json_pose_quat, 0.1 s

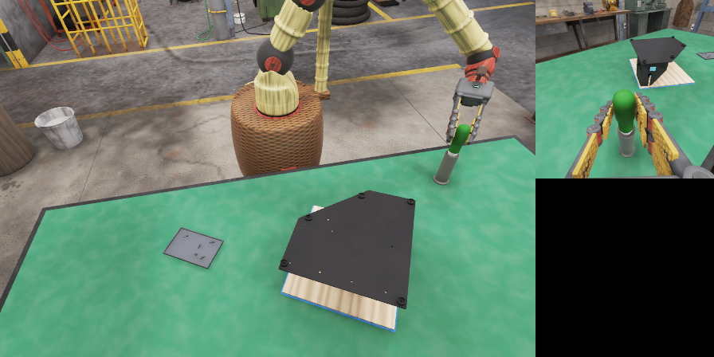R 435 463 183, 69 -55 -47, -62 -78 1, 35. Base. Camera 1067 -198 776, -71 10 -70, 20 98 -6
{"arm": {"position": [0.435, 0.463, 0.183], "rotation": [0.172, 0.810, -0.281, 0.485], "gripper": 0.035}, "base": [0.000, 0.000, 0.000]}

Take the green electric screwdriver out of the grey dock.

{"arm": {"position": [0.435, 0.465, 0.193], "rotation": [0.168, 0.811, -0.282, 0.484], "gripper": 0.026}}
